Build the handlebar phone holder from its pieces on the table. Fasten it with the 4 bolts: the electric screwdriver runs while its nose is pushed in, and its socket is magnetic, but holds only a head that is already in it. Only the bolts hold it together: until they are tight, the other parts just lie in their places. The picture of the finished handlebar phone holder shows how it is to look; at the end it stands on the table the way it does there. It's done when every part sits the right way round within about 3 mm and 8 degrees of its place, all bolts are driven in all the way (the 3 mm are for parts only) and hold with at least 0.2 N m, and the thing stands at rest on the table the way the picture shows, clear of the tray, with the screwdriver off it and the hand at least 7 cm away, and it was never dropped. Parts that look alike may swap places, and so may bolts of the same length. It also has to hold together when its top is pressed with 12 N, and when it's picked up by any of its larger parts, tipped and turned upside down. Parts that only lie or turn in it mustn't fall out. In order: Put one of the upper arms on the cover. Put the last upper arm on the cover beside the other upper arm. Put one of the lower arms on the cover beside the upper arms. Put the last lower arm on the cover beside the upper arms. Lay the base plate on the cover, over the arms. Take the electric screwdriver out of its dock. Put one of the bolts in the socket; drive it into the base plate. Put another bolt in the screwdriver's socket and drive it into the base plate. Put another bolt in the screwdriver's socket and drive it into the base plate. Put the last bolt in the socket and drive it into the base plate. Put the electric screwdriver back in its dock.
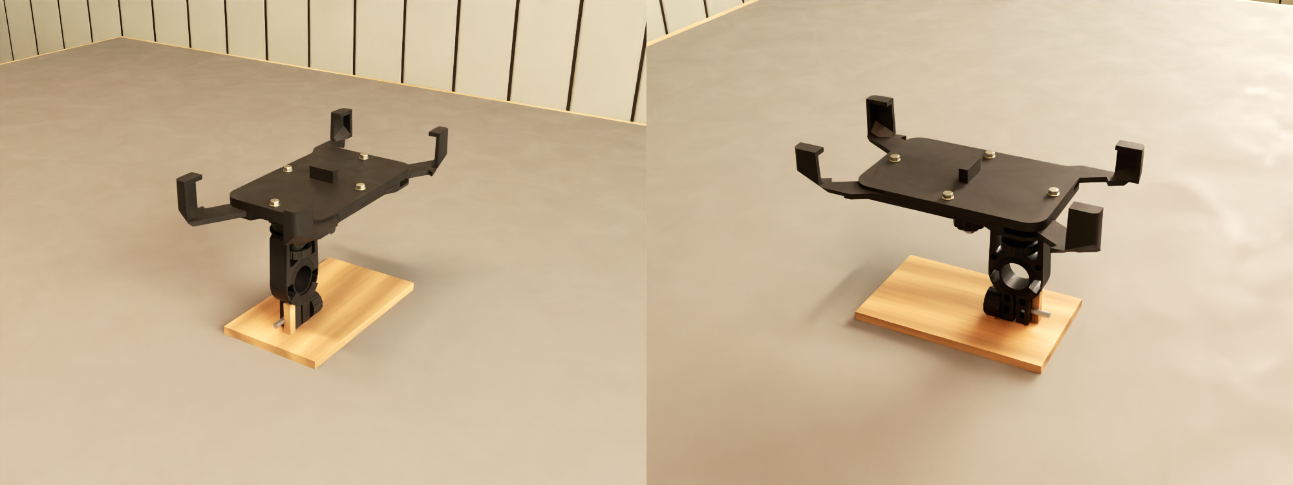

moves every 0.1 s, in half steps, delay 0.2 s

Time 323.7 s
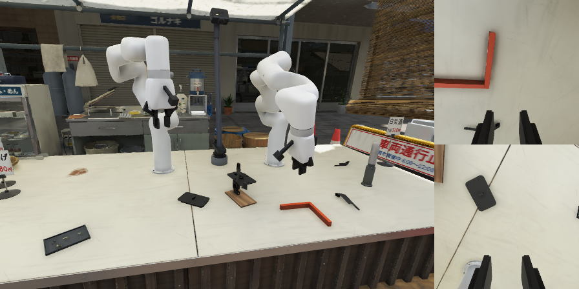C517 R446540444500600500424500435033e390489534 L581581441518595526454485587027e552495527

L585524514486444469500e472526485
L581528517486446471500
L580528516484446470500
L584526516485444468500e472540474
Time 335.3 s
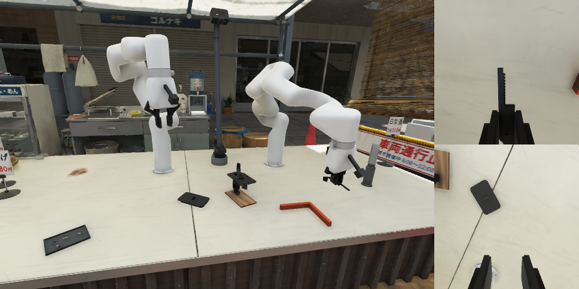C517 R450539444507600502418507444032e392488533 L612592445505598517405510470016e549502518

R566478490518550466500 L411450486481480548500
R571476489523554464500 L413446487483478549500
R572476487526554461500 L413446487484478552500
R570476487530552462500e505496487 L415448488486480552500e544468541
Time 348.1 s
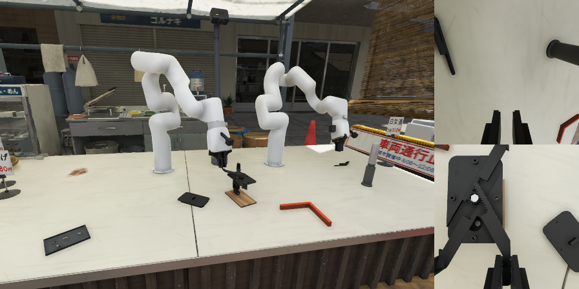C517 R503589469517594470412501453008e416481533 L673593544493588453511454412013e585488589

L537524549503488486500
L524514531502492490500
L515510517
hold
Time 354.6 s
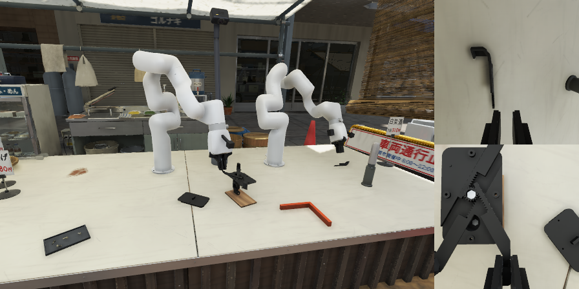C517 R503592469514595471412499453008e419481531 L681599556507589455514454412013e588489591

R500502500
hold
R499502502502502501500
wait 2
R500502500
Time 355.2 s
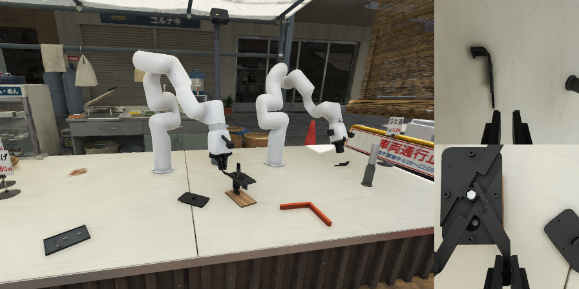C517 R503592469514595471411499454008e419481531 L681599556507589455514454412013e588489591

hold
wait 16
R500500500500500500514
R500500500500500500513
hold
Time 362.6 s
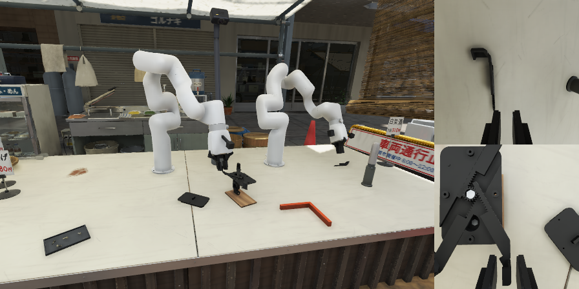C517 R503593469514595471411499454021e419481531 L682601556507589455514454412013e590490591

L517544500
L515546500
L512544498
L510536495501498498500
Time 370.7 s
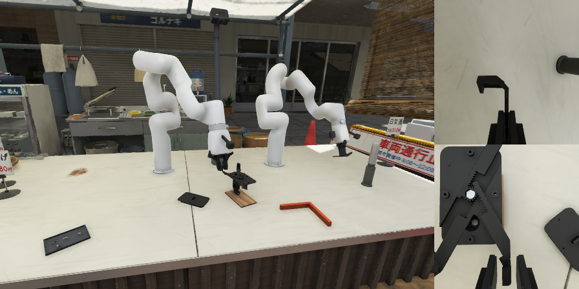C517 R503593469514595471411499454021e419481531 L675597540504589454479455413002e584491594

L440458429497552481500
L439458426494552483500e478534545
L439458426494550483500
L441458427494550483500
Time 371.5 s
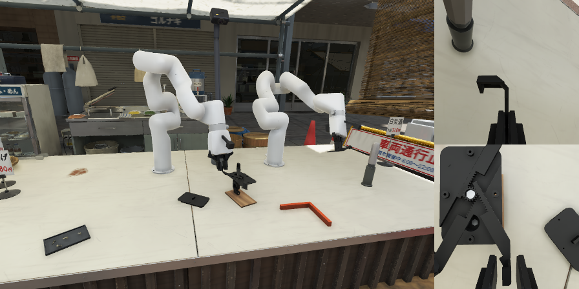C517 R503593469514595471411499454021e419481531 L650579510492587451416467456002e577503609

L439456425488550480500
R500494500 L441458427488550480500
R500486500 L441458427488550480500
R501472498 L438460428487550480500e567506499
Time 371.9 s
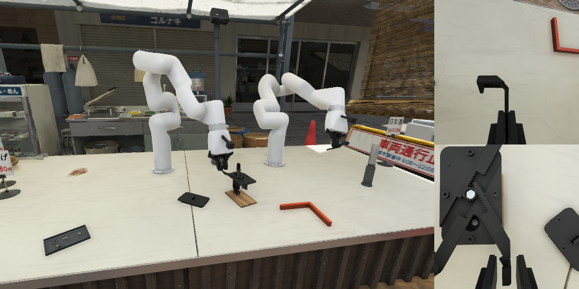C517 R503593469514595471411499454021e419481531 L637570495486585449403479492002e586506612

R501462498503500499507 L435460431487548480500
R503444493504500495500e462504509 L430462438485548479500
R504432484506502491500 L424464442485548477500
R504422474510504487500 L419468449485548479500
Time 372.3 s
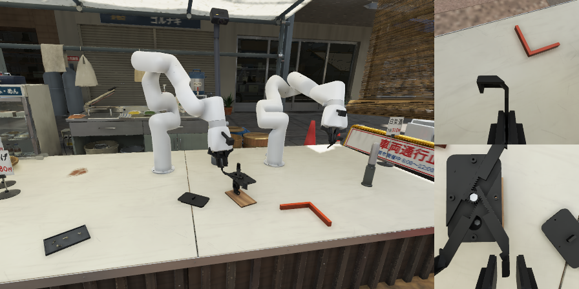C517 R503586469515595472411500454022e413482533 L623562480480583448404495529002e600506611

R505416470515504484500 L417468450483550478500
R507412462516506481500 L417472454483548478500
R509408456519506479500 L413472455481548477500
R508410454519506479500 L414472457481548477500
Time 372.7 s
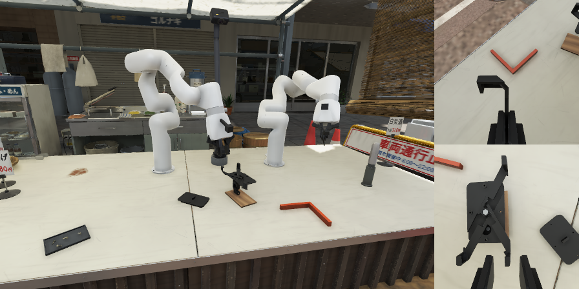C517 R504569464524595479411513457028e406483534 L606555469474581447422515560002e610505605

R508406454520506478500 L411470454479550477500
R507410455520506478500 L413470455479546477500
R508408454521506478500 L413470455479546477500
R509408454521506480500 L413470455476546478500e530480434
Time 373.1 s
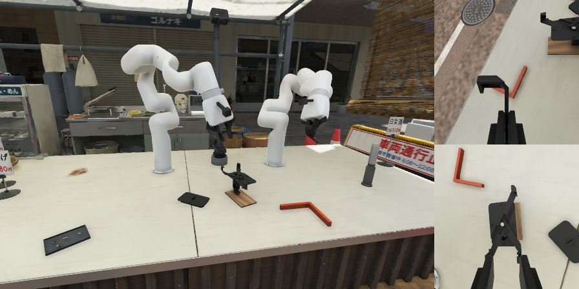C517 R506550454538592490413532464028e405483531 L588549459469578446451536579002e619501595

R507410455521506480500 L414470455476546478500
R507412455521506480500 L414470457475546477500
R507414455521504480500 L412468457475546477500
R512428464518502481500 L414472455475544477500
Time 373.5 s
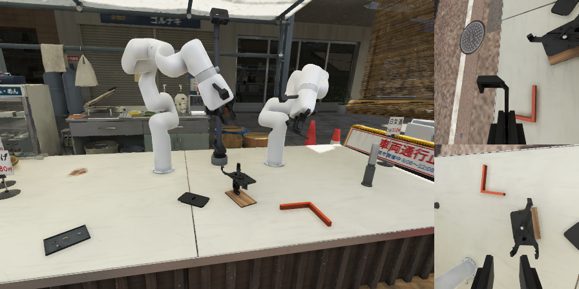C517 R507531445551586501417550474028e410482526 L569542450464575445488555583002e623496581

R515446467517504485500 L413472455474544475500
R521474478513502490500 L415472458473542476500
R524496488509502493500 L417472459473540476500
R523516496 L431476462476534480500
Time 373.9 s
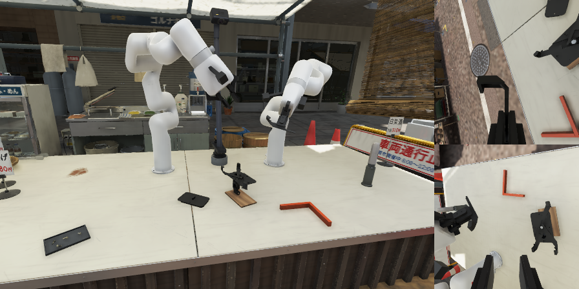C517 R510516437561578510423562483028e418481521 L550536440459572444525568569002e621491565

R523522502 L440480468481530484500
R517522505 L462486476487520490500
R510514502 L475490486490512494500
R504506500 L490496494
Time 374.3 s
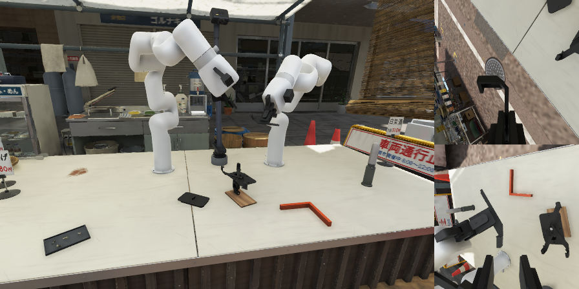C517 R515519437563577512425564485028e420481520 L536532433455569443549572549002e616488555

L496500499498502499500
hold
hold
hold
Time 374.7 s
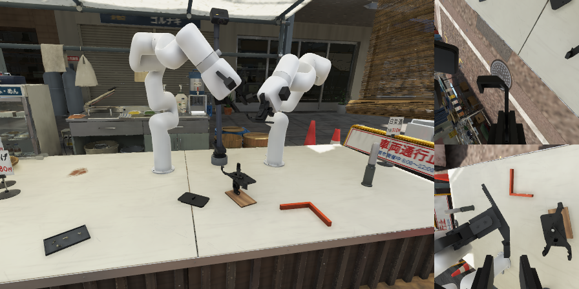C517 R516521437563577512425564485028e421481520 L534531432454568443552573544002e615487554

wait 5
R504504501
R507510503498500499500
R511516504
R514518503498500499500
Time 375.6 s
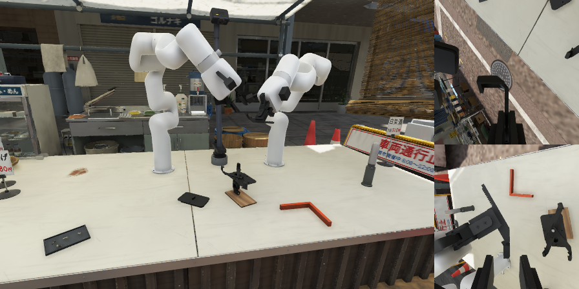C517 R516522437563577511425564485028e421481520 L534531432454568443552573544002e615488554

R519522501498500499500
R522526504
R517520505498500499500
R512512503
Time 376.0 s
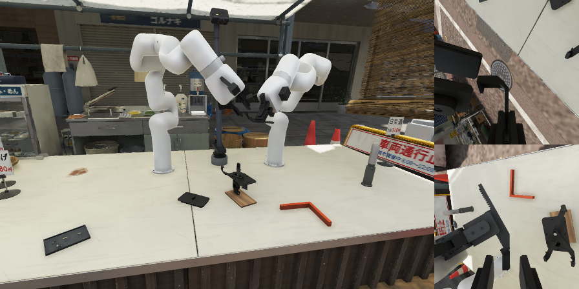C517 R520526437563577511425564484028e422481519 L534531432454568443552573544002e615487554

R508510501
R506506500
R502504501
R502502501
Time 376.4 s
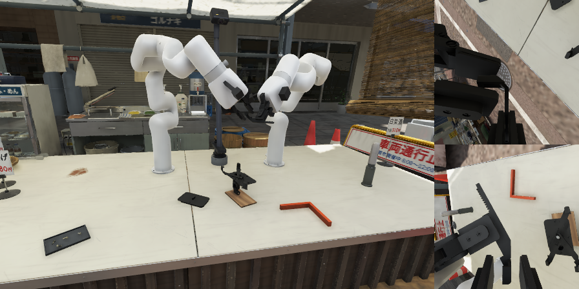C517 R522528438564576510425564484028e423481519 L534531432454568443552573544002e615487554

hold
hold
R500500500500500500472
hold
hold
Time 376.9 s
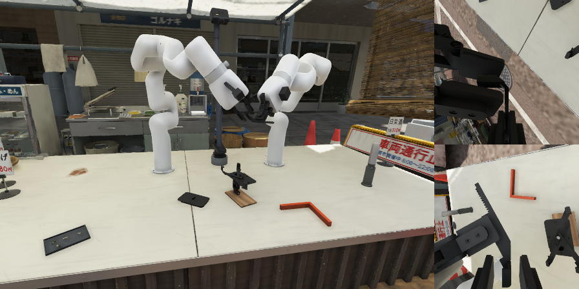C517 R522529438564576510425564484028e423481519 L534531432454568443552573544002e615488554

hold
hold
hold
hold
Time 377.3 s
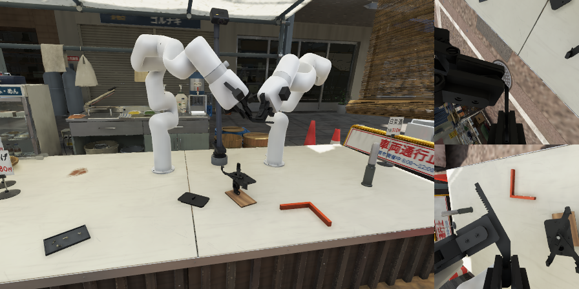C517 R522529438564576510425564484009e423481519 L534531432454568443552573544002e615487554

hold
hold
hold
hold
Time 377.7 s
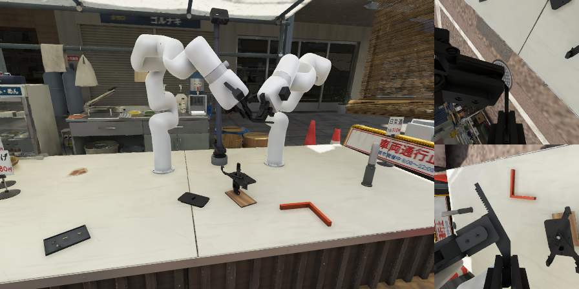C517 R522529438564576510425564484008e423481519 L534531432454568443552573544002e615487554

hold
hold
hold
L500500500500500500514
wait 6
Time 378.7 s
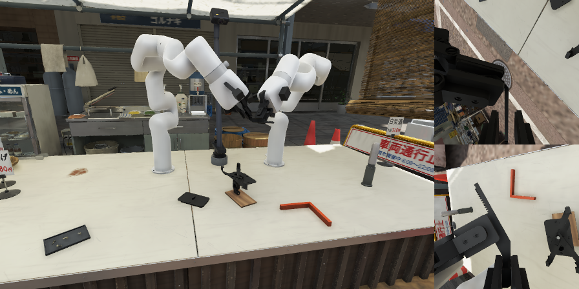C517 R522529438564576510425564484008e423481519 L534531432454568443552573544020e615487554

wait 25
L501498503
L504494506
L509488510
L515482517
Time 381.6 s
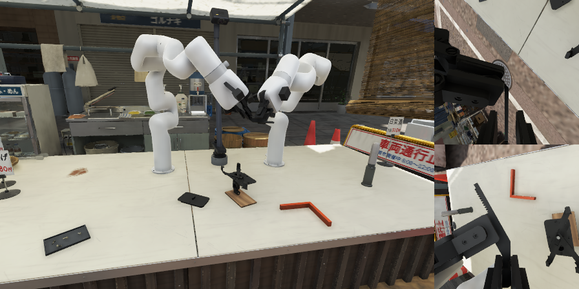C517 R522529438564576510425564484008e423481519 L534530432454568443552573544020e616488555

R500500500497498501500 L523476524504496501500
R500504500495492502500 L529476531511490504500
R504508500490486503500 L536480534519484507500
R506516500486476503500 L544488535527476508500
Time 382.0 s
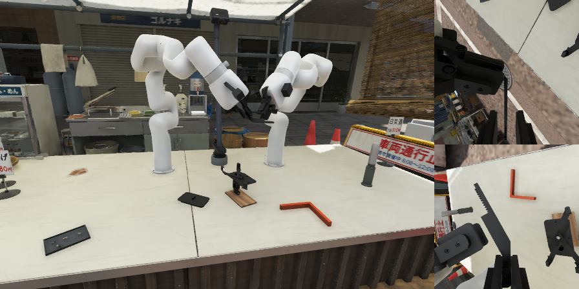C517 R522529438563577510425564482008e423481519 L538526436454568443551573546020e620490560

R510522502479466505500 L549500534532468511500
R512530503472454506500 L555510535540458514500
R514534503467446506500 L557516535544452515500e493502528
R514538503467442508500 L555518535542450512500
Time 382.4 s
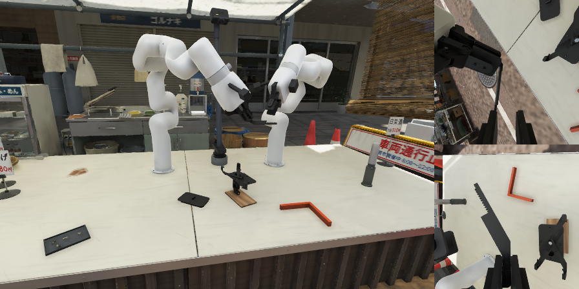C517 R524533438559580513429558459008e427482517 L547525444460576449534565569020e621491568

R514538503467442506500 L558520534541448510500
R514538503472440506500 L555522535542446508500
R514538503472438506500 L557522535540444507500
R514536503474438507500 L557520535537444504500
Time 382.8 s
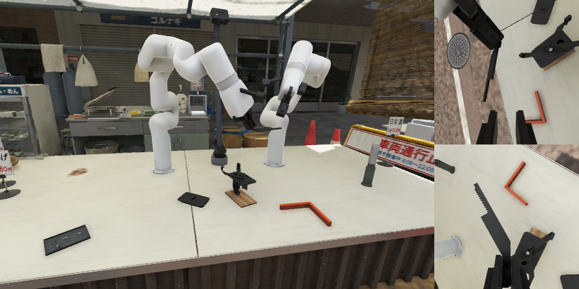C517 R527541439548586516453540421008e435483514 L559529451469586460498541591020e618491574

R514536503476436506500 L560518534535444503500
R513538501479436505500e543514489 L555520535534442501500
R514538503480436503500 L558520534533440498500
R516536504481436503500 L556518533529440497500
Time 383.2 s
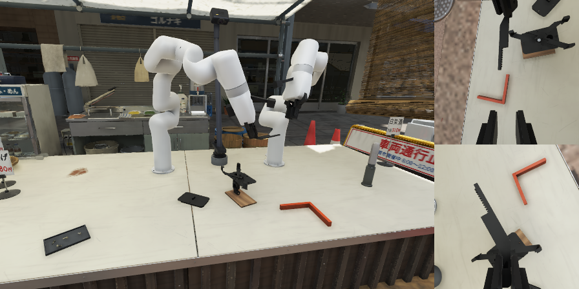C517 R530548439536591519495522403008e443485511 L572533459480594473458516589020e612489577

R514536501484434502500 L560520534528438494500e476492501
R514538503487432501500 L556518533527440491500
R514538501488432502500 L552516531525444491500
R514536501490432503500 L544514526518454492500
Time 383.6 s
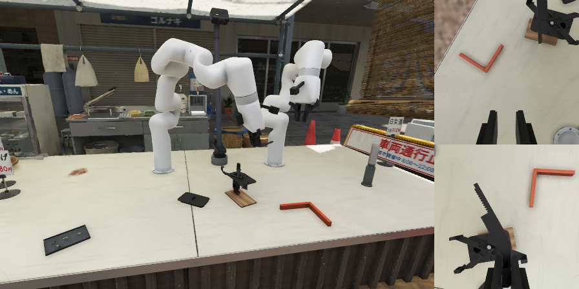C517 R533557440525594522541510409008e451489508 L583537466491599487423501564020e607488578

R516540504493432502500 L535512520514464493500
R516538502494432498500 L523508513509476493500
R514536501496432499500 L512506507506486496500
R514536503500430500500 L506502502503492499500
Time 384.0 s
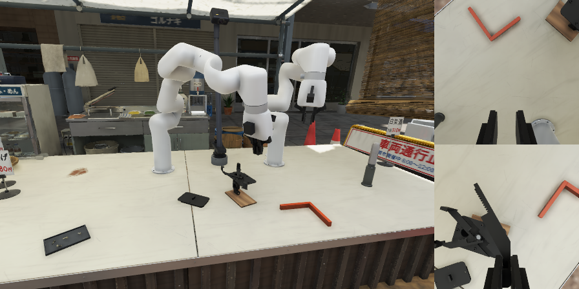C517 R536564440512596525579505439008e458494503 L592540471498600498407499537020e603486578

R514536503502430501500e539536479
R514538503504432500500 L500500500
R514538501505432498500
R511538500508436497500
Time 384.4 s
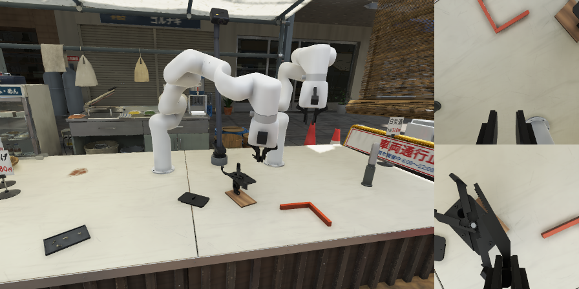C517 R539572441499596527599505486008e466502498 L593540472500600500405500533020e602486578

R512534503508442497500
R512534503507450498500
R510532502507460498500
R504528500504476500500
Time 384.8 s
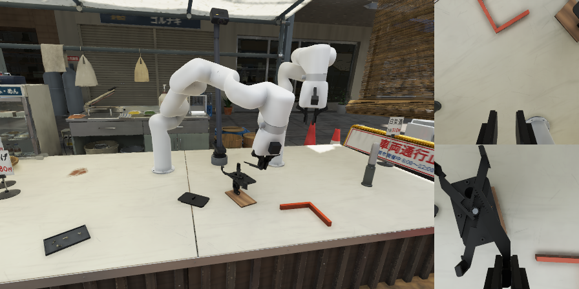C517 R542580441488595529595502531008e471510493 L593540472500600500406500533020e602486578

R503524499503488499500
R504522501501494498500
R499524502
R499518502
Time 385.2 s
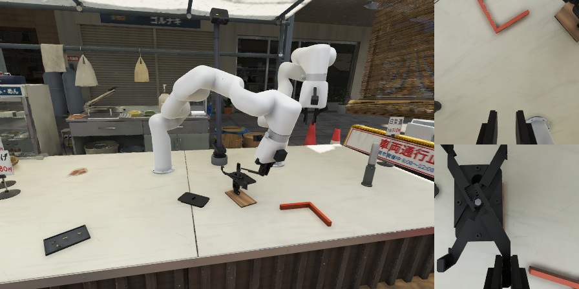C517 R543585441484594530588500547008e473514491 L593540472500600500406500533020e602486578

R502512501
R500508500
R500506500
hold
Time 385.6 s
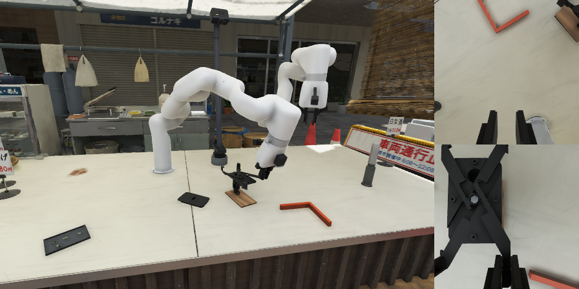C517 R543589442484594530588500547008e473514491 L593540472500600500406500533020e602486578

hold
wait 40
R500502500
hold
R500506500
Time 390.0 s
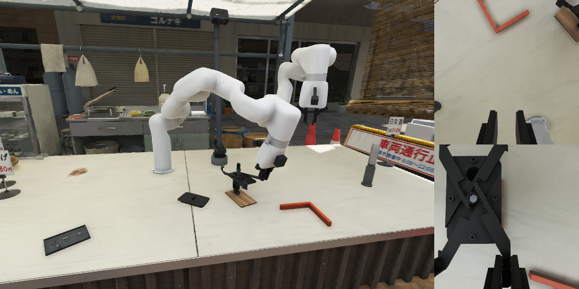C517 R543589442484594530588500547008e473514491 L593540472500600500406500533020e602486578

R500506500
R499508502
R499506502
R500506500498500499500e503496510
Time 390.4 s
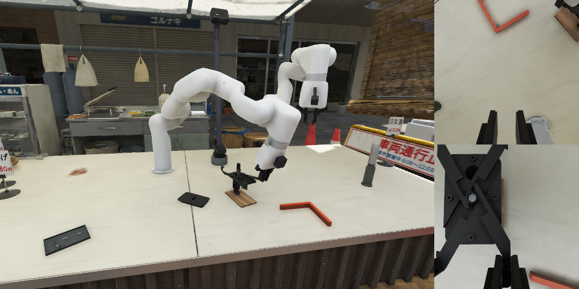C517 R543591442484594530588500547008e473514491 L593540472500600500406500533020e602486578

R498504499
R498502499
R497502497
R501502498500502500500
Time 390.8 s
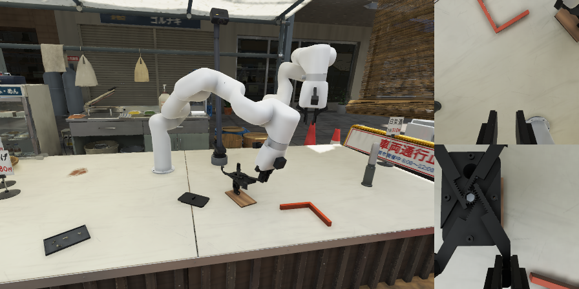C517 R542592441484594529588500547008e474513492 L593540472500600500406500533020e602486578

R499504497
hold
R498502499
hold
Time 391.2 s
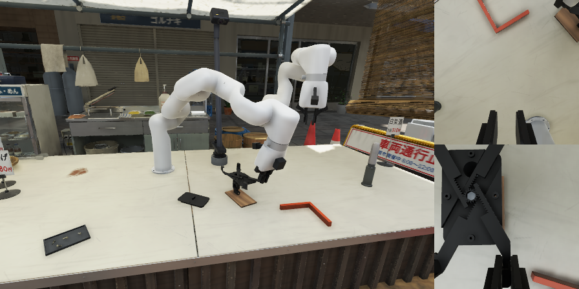C517 R542592441485594529589500546008e474513492 L593540472500600500406500533020e602486578

R498500499
R498502499498500499500
hold
R500502500
R500502500500498500500
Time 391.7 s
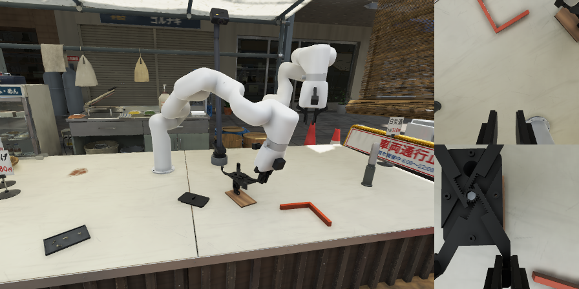C517 R542592441485595529589500546008e473513492 L593540472500600500406500533020e602486578

R502502501
R502502501500496500500
hold
R502500501498498499500
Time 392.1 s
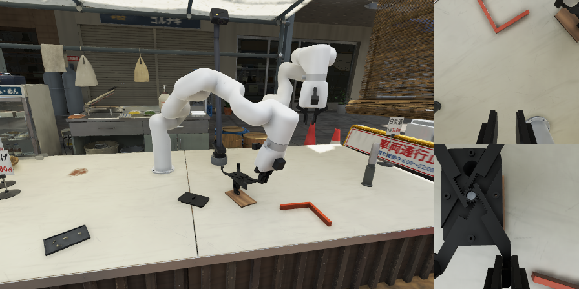C517 R542593441484594529588500547008e474513492 L593540472500600500406500533020e602486578

hold
R500502500
hold
R501502498498500499500
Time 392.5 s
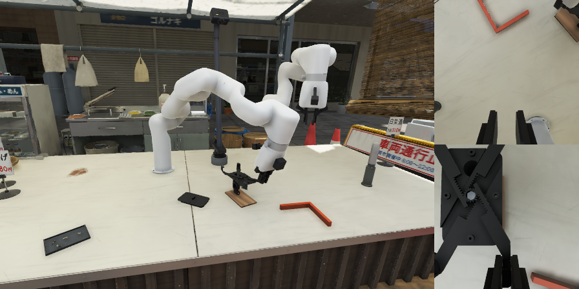C517 R542593441484595529588500547008e474513492 L593540472500600500406500533020e602486578

R499502497498502499500
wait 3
R500500500
hold
hold
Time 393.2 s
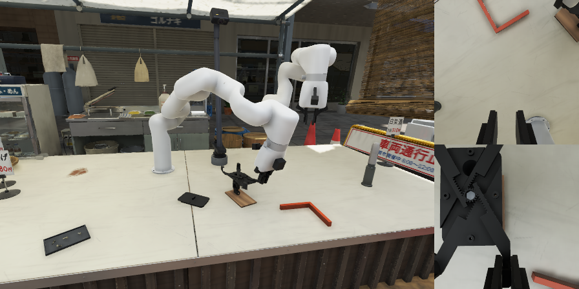C517 R542593441485595528589500546008e473513492 L593540472500600500406500533020e602486578

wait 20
R500500500500500500514
R500500500500500500513
hold
hold
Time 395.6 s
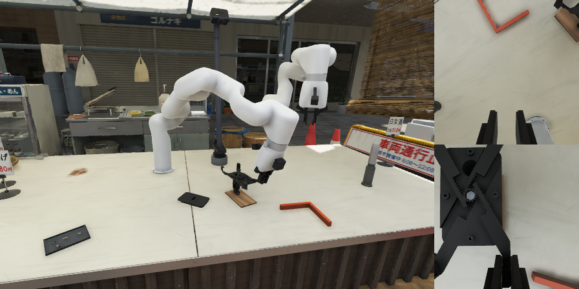C517 R542593441485595528589500546013e473513492 L593540472500600500406500533020e602486578

hold
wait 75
R500496500
R500488500
R498474499
